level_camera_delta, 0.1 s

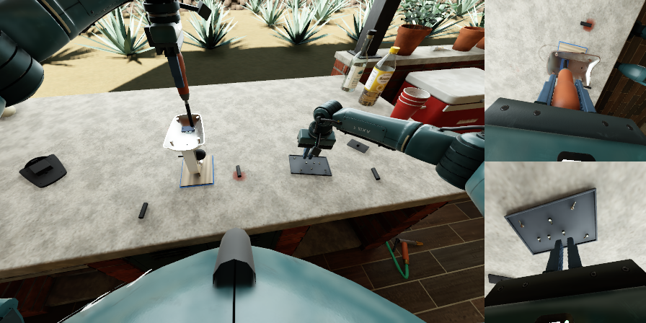R 249 492 493, 2 98 17, -99 0 12, 10. L -160 199 479, 1 100 1, 12 1 -99, 34. Base. Camera 526, 0 73 68, 100 0 0

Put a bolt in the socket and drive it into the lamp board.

R500500500500500500501 L501500499500500500466
